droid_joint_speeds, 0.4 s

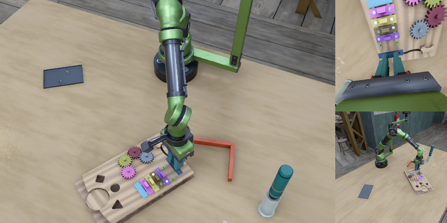R joints -14 35 13 94 -26 61 -135, 419 186 69, 1 0 -100, -51 -86 -1, 17. Camera 936 397 993, -57 -26 -78, -42 91 0

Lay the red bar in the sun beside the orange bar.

[0.05, 0.14, -0.02, -0.11, -0.01, -0.03, -0.06, 1.00]
